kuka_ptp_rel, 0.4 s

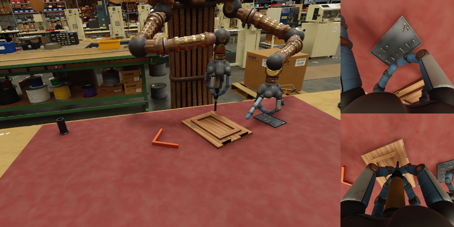R joints 32 71 -91 111 74 -98 33, 580 -43 176, -4 -3 -100, 70 71 -5, 25, tips 0 -23 178, 22 0 178, 0 22 178, -22 0 179. L joints 49 68 -101 98 67 -83 -107, 659 220 50, -2 -1 -100, 94 34 -2, 5, tips 0 12 163, 146 0 158, 0 -12 163, -145 0 158. Torso joints 360. Base. Camera 1594 -454 589, -89 13 -44, 17 98 -5

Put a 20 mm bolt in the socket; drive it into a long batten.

R: PTP_REL {A1 0.02, A2 0.01, A3 0.01, A4 0.06, A5 0.01, A6 -0.03, A7 0.03}
R: GRIP(10.0)
L: PTP_REL {A1 -0.06, A2 -0.18, A3 -0.41, A4 -0.30, A5 -0.48, A6 0.49, A7 -0.91}
L: GRIP(5.8)
